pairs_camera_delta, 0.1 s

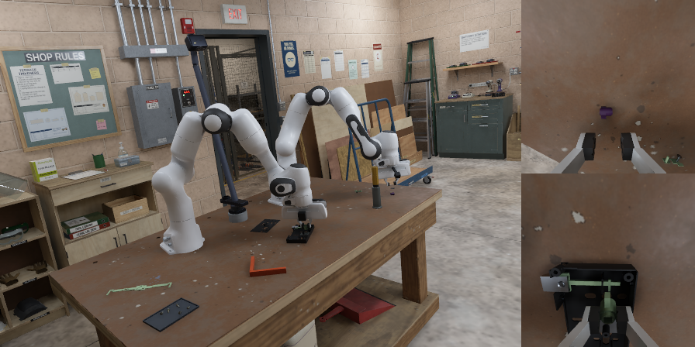R 202 231 1690, 15 94 30, 94 -5 -33, 17. L 709 53 2032, 13 97 22, -99 13 0, 27. Camera 643, -13 -97 -21

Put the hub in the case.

R: position x=+1 y=+5 z=+1 rotation rx=+0.3 ry=-0.1 rz=-0.2 grip=-6 | L: position x=+0 y=+0 z=+0
